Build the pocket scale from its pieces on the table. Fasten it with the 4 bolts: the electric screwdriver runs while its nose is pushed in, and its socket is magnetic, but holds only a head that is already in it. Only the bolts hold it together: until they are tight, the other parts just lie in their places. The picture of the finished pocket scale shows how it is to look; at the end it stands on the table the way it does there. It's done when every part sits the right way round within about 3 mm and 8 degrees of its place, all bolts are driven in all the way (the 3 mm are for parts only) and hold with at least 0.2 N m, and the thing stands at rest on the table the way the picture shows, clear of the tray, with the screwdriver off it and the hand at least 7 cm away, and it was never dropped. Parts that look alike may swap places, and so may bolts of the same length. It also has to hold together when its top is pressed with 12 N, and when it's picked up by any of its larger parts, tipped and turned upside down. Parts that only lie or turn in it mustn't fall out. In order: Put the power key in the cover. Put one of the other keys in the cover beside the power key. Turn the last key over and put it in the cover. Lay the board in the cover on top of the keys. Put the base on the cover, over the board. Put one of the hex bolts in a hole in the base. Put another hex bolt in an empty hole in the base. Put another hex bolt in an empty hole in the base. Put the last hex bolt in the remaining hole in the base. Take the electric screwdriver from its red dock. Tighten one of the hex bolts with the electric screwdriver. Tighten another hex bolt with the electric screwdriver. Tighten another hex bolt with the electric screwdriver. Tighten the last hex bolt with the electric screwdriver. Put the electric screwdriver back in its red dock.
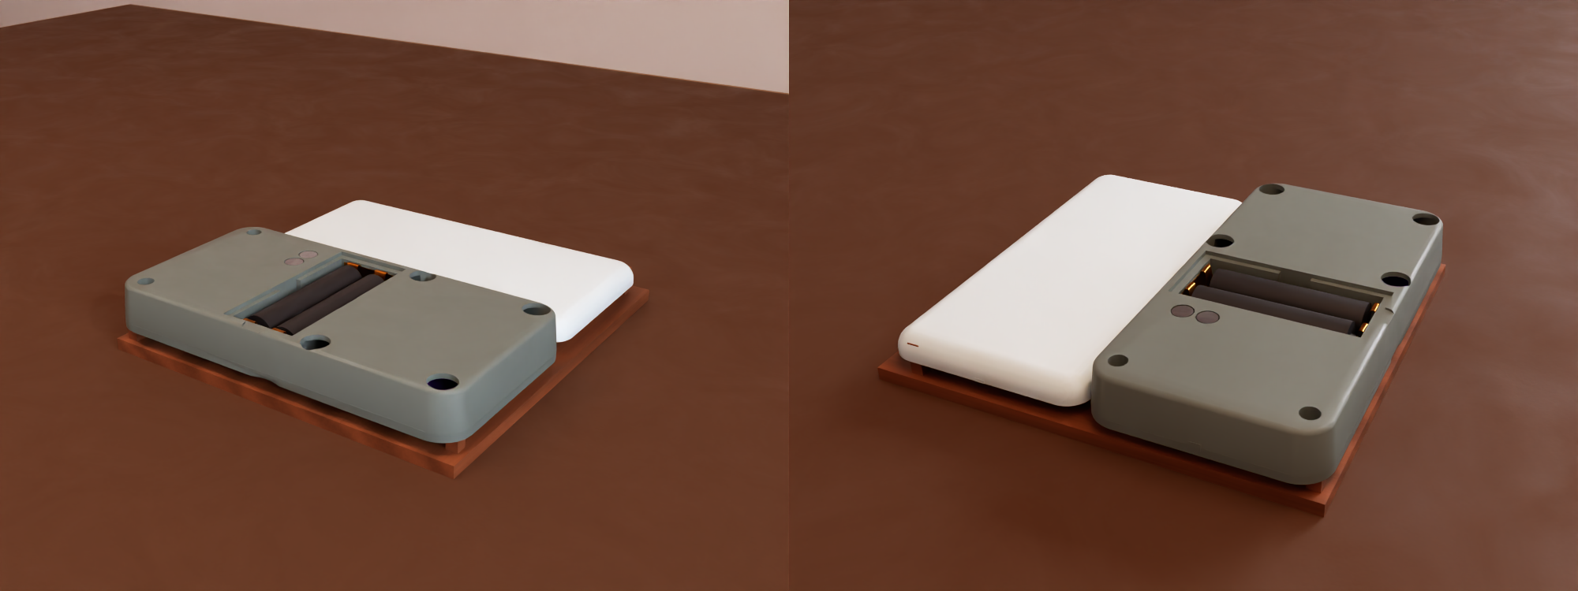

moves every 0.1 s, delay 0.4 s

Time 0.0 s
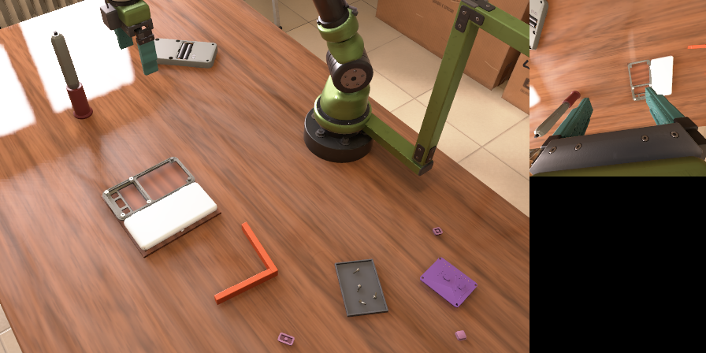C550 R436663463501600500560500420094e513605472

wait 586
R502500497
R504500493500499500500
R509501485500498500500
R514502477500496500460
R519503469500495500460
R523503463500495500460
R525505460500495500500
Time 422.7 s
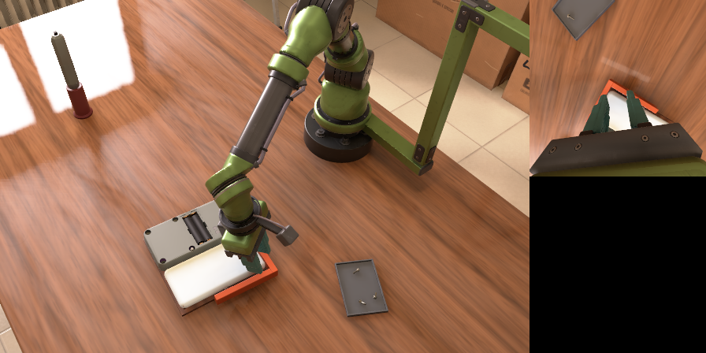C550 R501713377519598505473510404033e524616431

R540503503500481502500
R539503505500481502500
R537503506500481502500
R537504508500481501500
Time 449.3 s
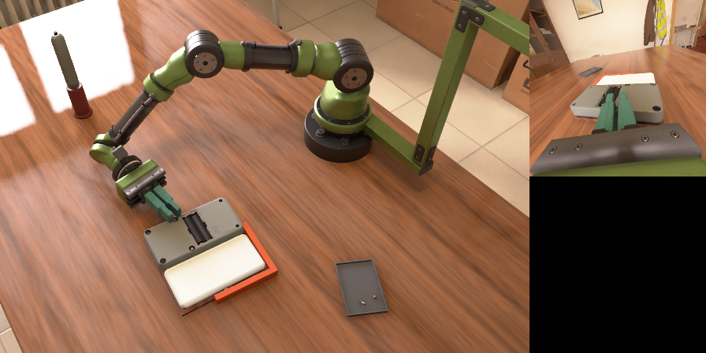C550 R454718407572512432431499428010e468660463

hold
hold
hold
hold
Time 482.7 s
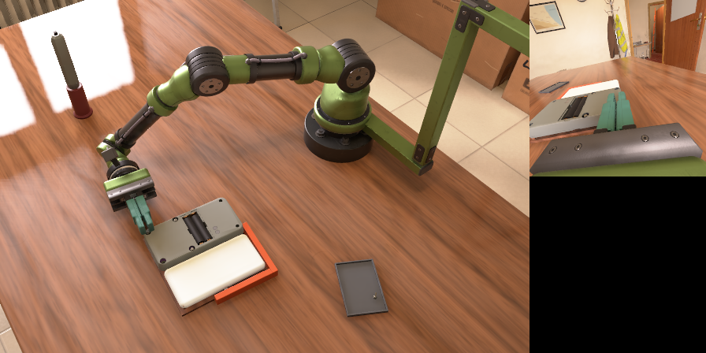C550 R441718399545505411411500455006e471662452

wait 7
R501501501501500500514
R501501501501500500504
R500501500
hold
hold
hold
hold
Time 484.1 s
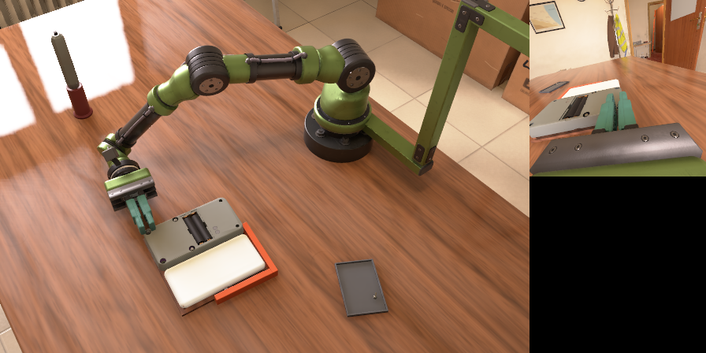C550 R441719399545505411411500455020e471661452

hold
hold
hold
hold
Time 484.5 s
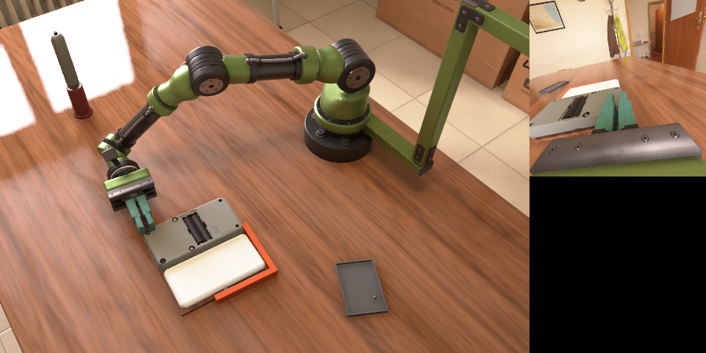C550 R441719399545506411411500455010e471661451

hold
hold
hold
hold
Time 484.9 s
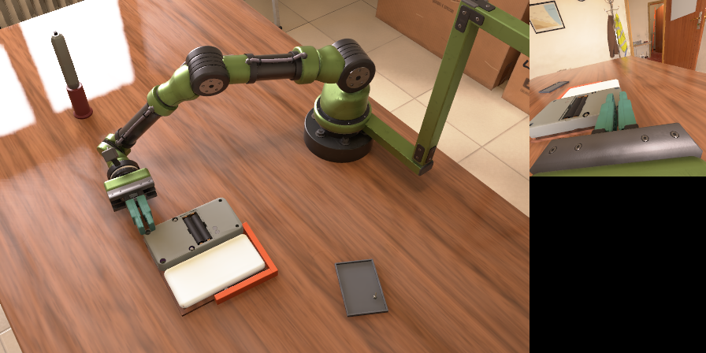C550 R441719399545506411411500455010e471661451

hold
hold
hold
hold
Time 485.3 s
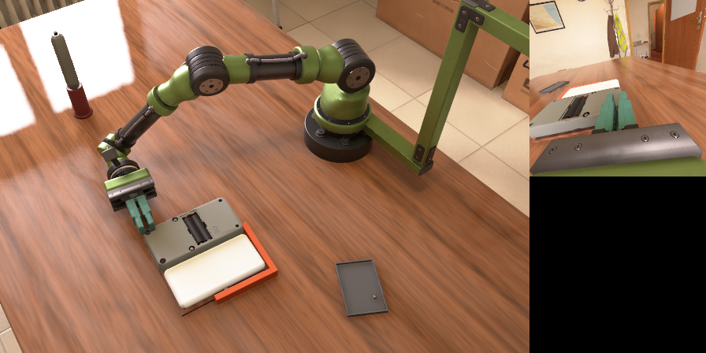C550 R441719399545506411411500455010e471661451

hold
hold
hold
hold
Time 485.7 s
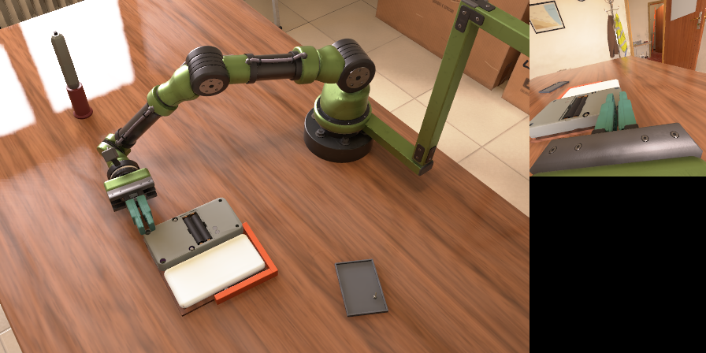C550 R441719399545506411411500455010e471661451

hold
hold
hold
hold
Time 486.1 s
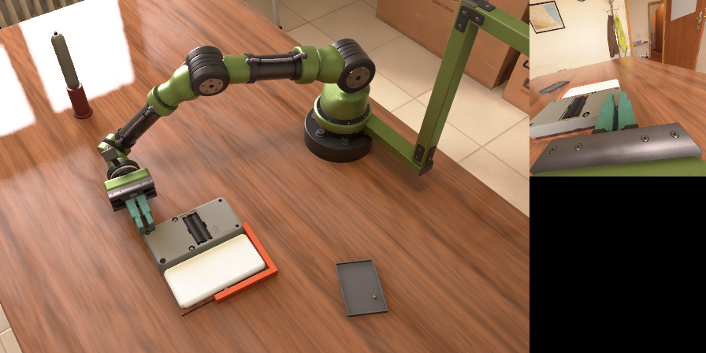C550 R441719399545506411411500455010e471661451

hold
hold
hold
hold
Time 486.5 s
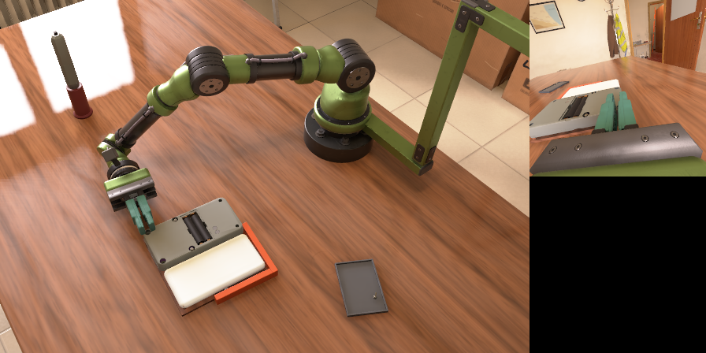C550 R441719399545506411411500455010e471661451

hold
hold
hold
hold
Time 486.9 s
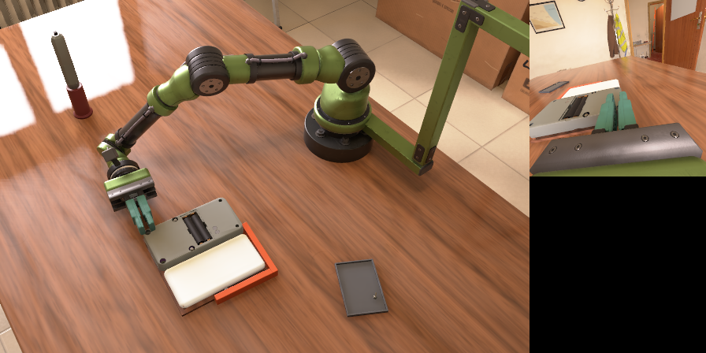C550 R441719399545506411411500455010e471661451

hold
hold
hold
hold
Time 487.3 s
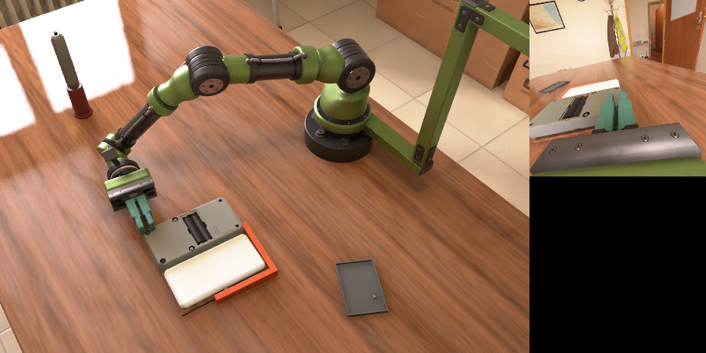C550 R441719399545506411411500455010e471661451

hold
hold
hold
hold
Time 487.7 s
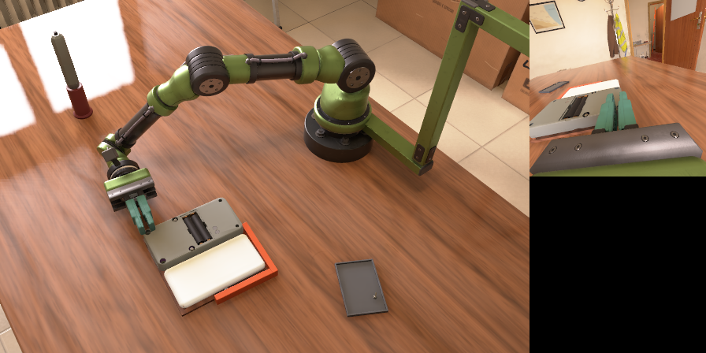C550 R441719399545506411411500455010e471661451

hold
hold
hold
hold
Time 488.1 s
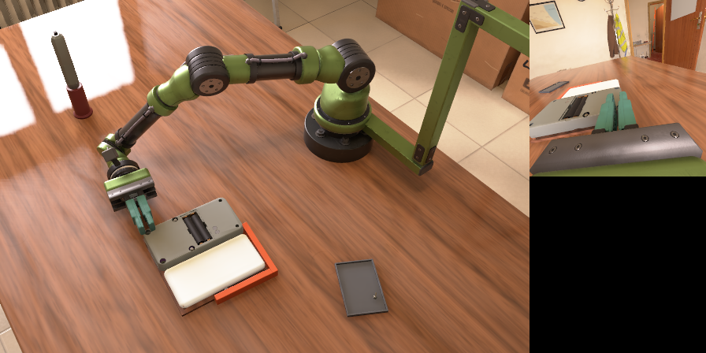C550 R441719399545506411411500455010e471661451

hold
hold
hold
hold
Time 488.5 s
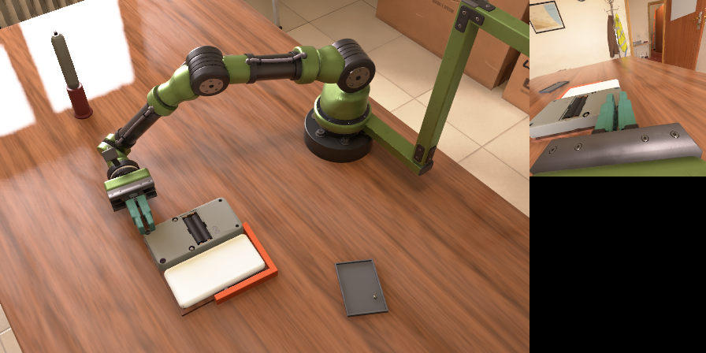C550 R441719399545506411411500455010e471661451

hold
hold
hold
hold
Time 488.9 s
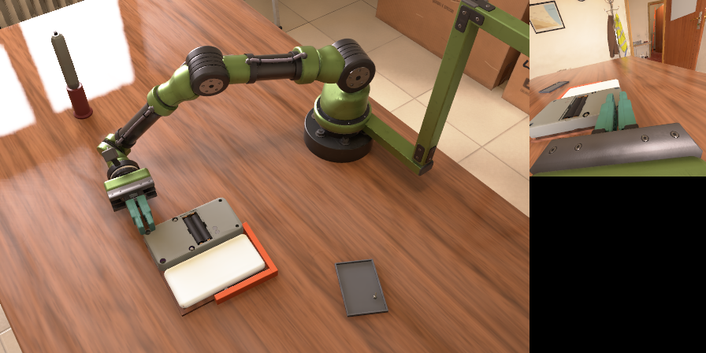C550 R441719399545506411411500455010e471661451

hold
hold
hold
hold
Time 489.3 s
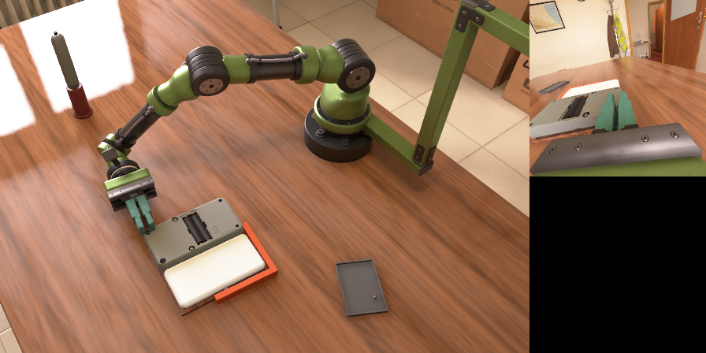C550 R441719399545506411411500455010e471661451

hold
hold
hold
hold
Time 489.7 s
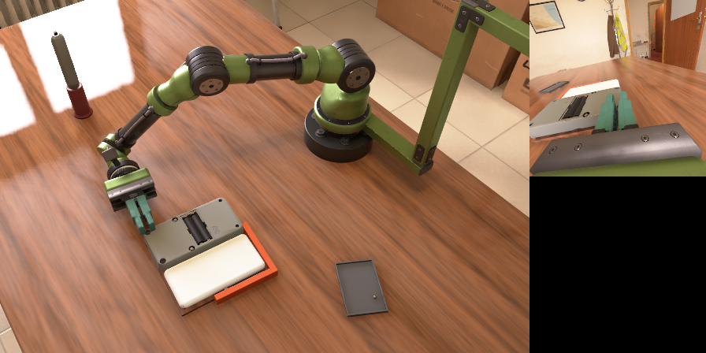C550 R441719399545506411411500455010e471661451

hold
hold
hold
hold
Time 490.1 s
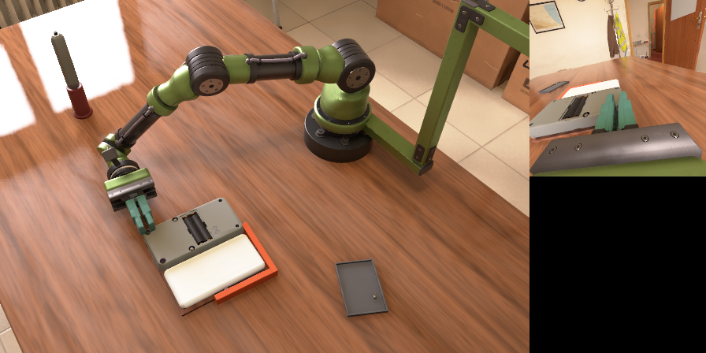C550 R441719399545506411411500455010e471661451

hold
hold
hold
hold
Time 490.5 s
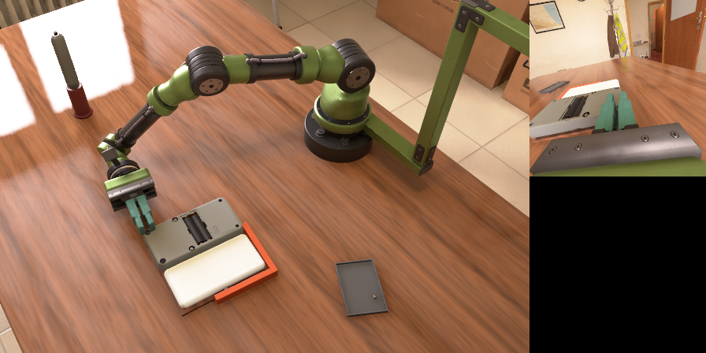C550 R441719399545506411411500455010e471661451

hold
hold
hold
hold
